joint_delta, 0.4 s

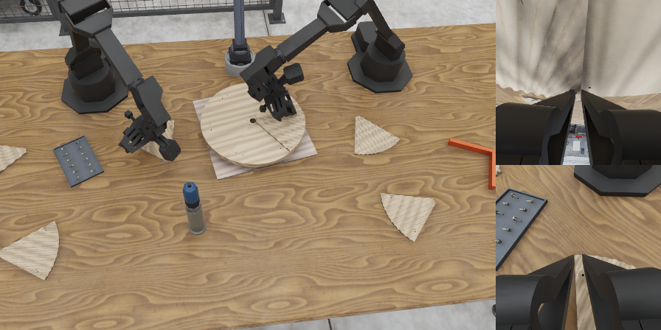R joints 37 20 111 -10 89 -12, 289 -343 799, -39 -51 -76, -80 61 0, 9. L joints 67 39 74 -14 107 -17, 252 135 812, -2 68 -74, -100 -7 -3, 6. Camera 1031 -111 1744, -54 8 -84, 11 99 2

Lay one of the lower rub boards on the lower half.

L499492493500513494500
